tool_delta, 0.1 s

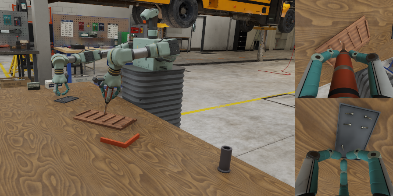R -578 462 1660, 0 100 1, 70 0 -72, 14, tips 0 -15 132, 13 8 133, -13 7 132. L -186 345 1232, -23 92 32, -85 -35 38, 26, tips 0 21 145, 18 -10 145, -18 -10 145. Base. Camera 502, 1 27 96, 100 -4 0

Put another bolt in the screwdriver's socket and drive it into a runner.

R499500524500500501499t500501500i500500499m500500500 L500500499500500500485t500473484i464520471m538517470
